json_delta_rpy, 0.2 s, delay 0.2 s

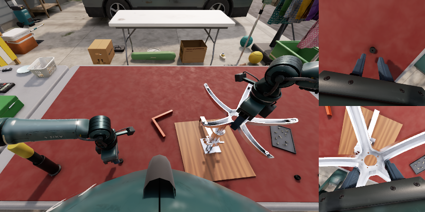R 403 -286 224, 4 4 -100, 63 -77 -1, 63. L 344 178 58, 0 -1 -100, -97 -25 0, 32. Base. Head 0 47. Camera 109 0 617, 68 0 -73, 0 -100 0

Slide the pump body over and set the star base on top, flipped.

{"right": {"position": {"x": -0.7, "y": 8.6, "z": -7.3}, "rotation": {"roll": 0.8, "pitch": -1.2, "yaw": 0.0}, "grip": 0.49}}
